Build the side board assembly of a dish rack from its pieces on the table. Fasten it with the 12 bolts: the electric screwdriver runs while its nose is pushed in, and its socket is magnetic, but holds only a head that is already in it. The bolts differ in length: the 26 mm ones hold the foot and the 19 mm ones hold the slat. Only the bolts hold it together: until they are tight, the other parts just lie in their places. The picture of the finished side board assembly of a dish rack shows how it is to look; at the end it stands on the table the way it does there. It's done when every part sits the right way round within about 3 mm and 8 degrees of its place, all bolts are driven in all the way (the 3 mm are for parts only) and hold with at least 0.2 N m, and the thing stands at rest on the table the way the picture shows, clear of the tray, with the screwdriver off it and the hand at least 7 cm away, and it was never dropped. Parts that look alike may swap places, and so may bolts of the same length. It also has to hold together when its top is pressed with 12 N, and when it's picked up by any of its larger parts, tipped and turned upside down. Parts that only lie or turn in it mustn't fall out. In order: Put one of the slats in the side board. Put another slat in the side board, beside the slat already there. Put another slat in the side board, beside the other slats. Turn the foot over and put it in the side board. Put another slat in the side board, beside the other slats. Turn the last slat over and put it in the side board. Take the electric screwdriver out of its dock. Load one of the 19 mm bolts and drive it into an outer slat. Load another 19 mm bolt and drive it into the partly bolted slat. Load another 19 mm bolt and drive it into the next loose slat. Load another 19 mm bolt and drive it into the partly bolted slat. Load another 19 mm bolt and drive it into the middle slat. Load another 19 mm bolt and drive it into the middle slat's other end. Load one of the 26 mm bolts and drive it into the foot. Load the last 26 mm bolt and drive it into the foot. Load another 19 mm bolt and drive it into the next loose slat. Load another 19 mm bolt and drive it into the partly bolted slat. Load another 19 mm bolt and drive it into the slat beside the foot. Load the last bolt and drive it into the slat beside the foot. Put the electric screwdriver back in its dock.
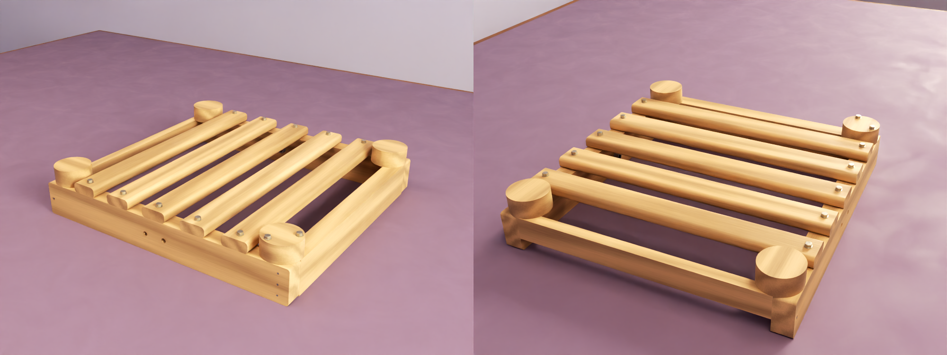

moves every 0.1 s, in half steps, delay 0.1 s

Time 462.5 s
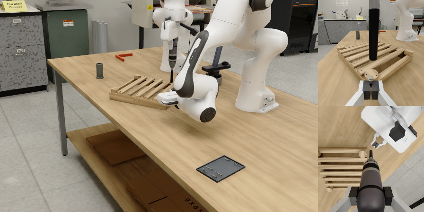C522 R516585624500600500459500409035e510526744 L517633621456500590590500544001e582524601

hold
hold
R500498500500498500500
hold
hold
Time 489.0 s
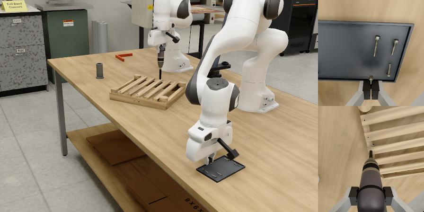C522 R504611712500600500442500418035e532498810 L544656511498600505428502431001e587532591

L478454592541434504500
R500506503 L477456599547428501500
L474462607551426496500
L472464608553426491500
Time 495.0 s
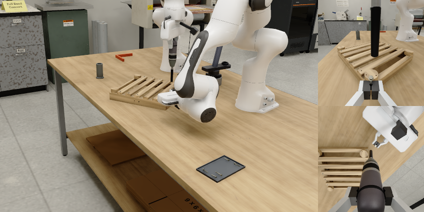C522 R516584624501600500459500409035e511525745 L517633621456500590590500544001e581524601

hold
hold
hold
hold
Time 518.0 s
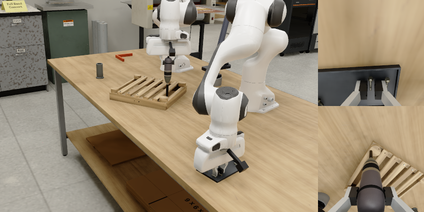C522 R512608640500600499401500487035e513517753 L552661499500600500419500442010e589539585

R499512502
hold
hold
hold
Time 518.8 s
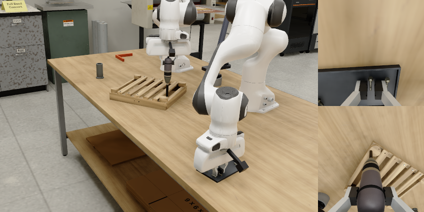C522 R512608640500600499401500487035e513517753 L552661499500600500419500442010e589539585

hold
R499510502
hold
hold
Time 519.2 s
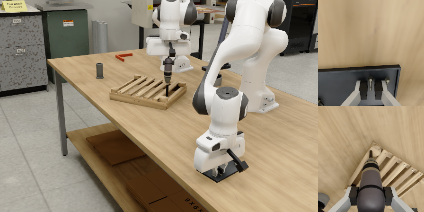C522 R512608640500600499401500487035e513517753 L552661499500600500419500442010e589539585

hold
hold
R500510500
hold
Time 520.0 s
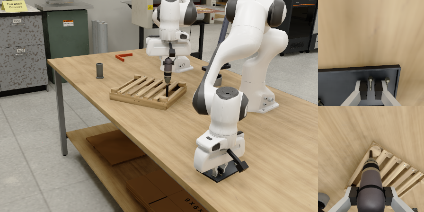C522 R512608639500600499401500487035e513517753 L552661499500600500419500442010e589539585

hold
hold
L500500500500500500496
hold
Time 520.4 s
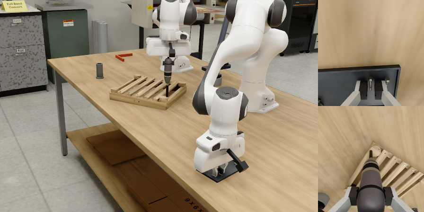C522 R512608639500600499401500487035e513517753 L552661499500600500419500442010e589539585

R500510503
hold
L500500500500500500495
hold
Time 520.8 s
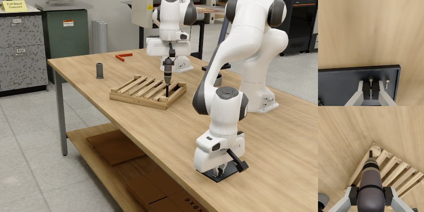C522 R512609640500600499401500487035e513517753 L552661499500600500419500442002e589539585

hold
hold
hold
L500494503
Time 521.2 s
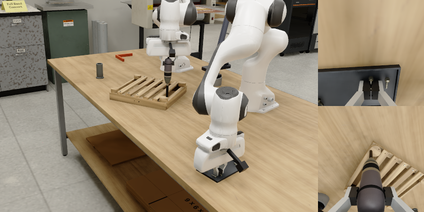C522 R512609640500600499401500487035e513517753 L552661499500600500419500442001e589539585

L500488503500498500500
L497474513504490501500
L492464528510480504500
L485452548517466504500
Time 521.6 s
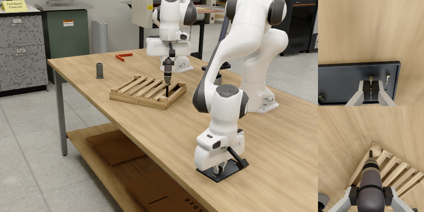C522 R512609640500600499401500487035e513517753 L552659501500600502421501439001e589537586

L481452571527450505500
R499510502 L474454588536438505500
L471458597540434503500
L469462603545432500500
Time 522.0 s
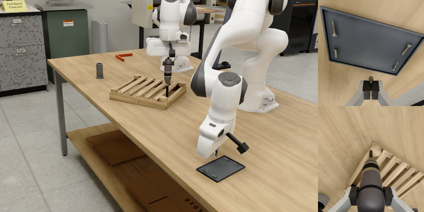C522 R512609640500600499401500487035e513517753 L548649514493598517446510417001e591528592

L469464606549430495500
R500508500 L469468606552432489500
L468470607553434485500
L468474607555436482500
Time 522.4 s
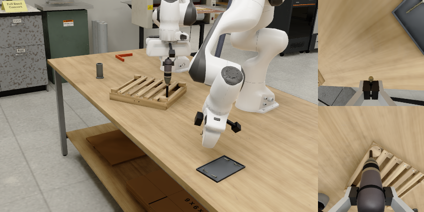C522 R512609640500600499401500487035e512517753 L542642536481589541493541409001e592521599

L468476607558440479500
L468478607560444473500
R500508503 L468478607562448469500
L468480607564452466500
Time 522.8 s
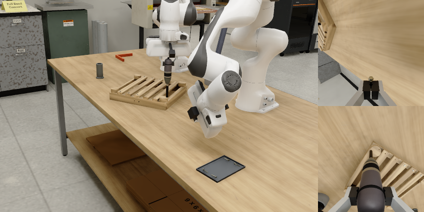C522 R512609640500600499401500487035e512517753 L535637558470572563539569440001e592517603

L469484609567454463500
R500510500 L469486609568460458500
L468488607568464455500
L468492607569470454500
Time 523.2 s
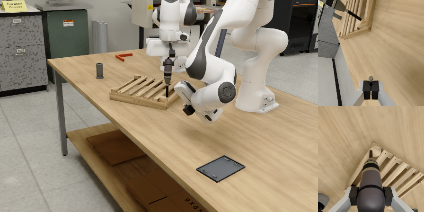C522 R512609640500600499401500487035e513517753 L529633581462547580572569493001e590517604

L469496609572476451500
L472500608570482452500
L471504604566486454500
L471506591556492463500
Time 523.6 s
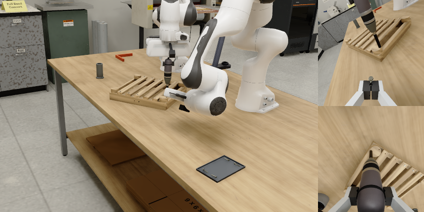C522 R512609640500600499401500487035e513517753 L522632603458519589588532535001e586520603

L476506577542496473500
L482502551523498486500
L488502532509500492500
R500504503 L494500513
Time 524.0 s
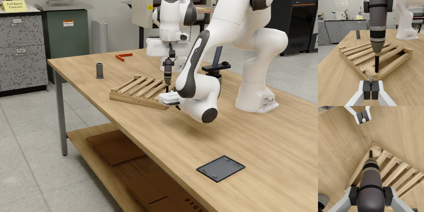C522 R512609640500600499401500487035e513517753 L517632619456500590590501544001e581524601

R500498503
R499498502500498500500
R500500500500492500500
R500494500
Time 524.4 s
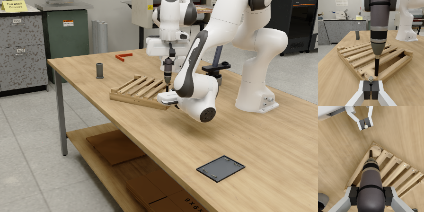C522 R512608640500600499401500487035e513517753 L517632621457500590590500543001e581524601

R500486500
R500480500
R500480500
R500490500
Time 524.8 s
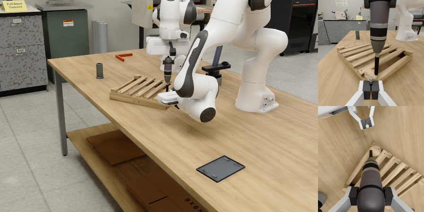C522 R512606640500600499401500484035e513516754 L517632621457500590590500543001e581524601

hold
hold
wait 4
R500496500
R500490500
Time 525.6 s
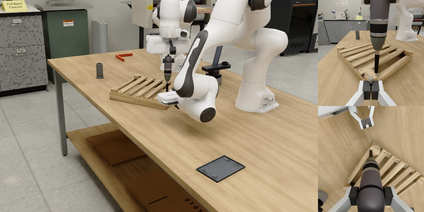C522 R512606640500600499401500484035e513516754 L517632621457500590590500543001e581524601

R501482498500496500500
R502470494500488500500
R504464490500480500500
R506458481500468500500
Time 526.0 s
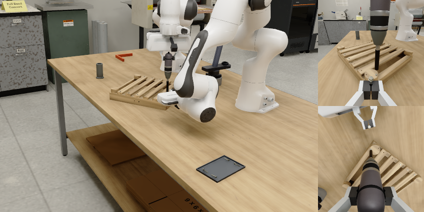C522 R512601639500600499402500478035e513516755 L517632621457500590590500543001e581524601

R505458476500456500500
R506456468500446500500
R509458465500440500500e501520477
R510460464500438500500
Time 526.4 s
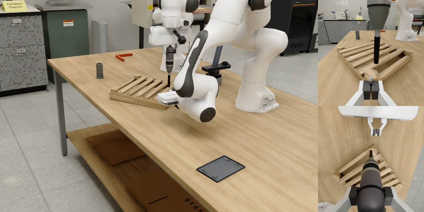C522 R513593633501600499416500446035e512517753 L517632621457500590590500543001e581524601

R512460465500440500500
R506464468499446502500
R506474471500454500500
R506486478500466500500
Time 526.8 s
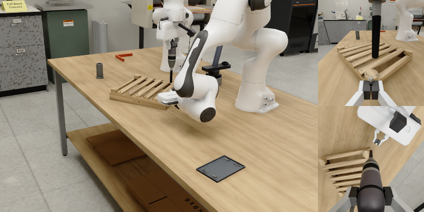C522 R515585627501600500446500416035e512522747 L517632621457500590590500543001e581524601

R505496485500476500500
R501500493
R500504497500496500500
R500502500
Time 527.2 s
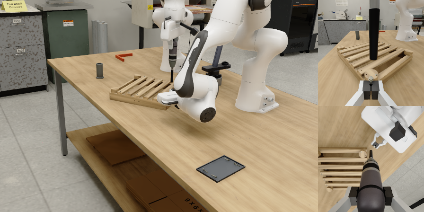C522 R516585624501600500459500409035e512526744 L517632621457500590590500543001e581524601

hold
hold
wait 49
R501500498
R502506491
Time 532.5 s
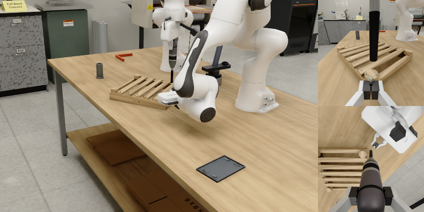C522 R516585624501600500459500409035e512526744 L517632621457500590590500543001e581524601

R505512485
R504516483
R503514484
R501508490
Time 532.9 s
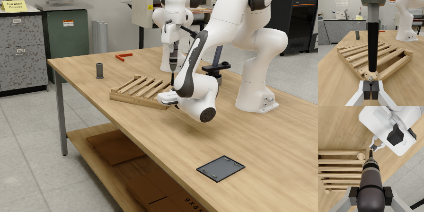C522 R517588621501600500459501409035e512529741 L517632621457500590590500543001e581524601

R500504497
R501500498
R500502500
R500502500
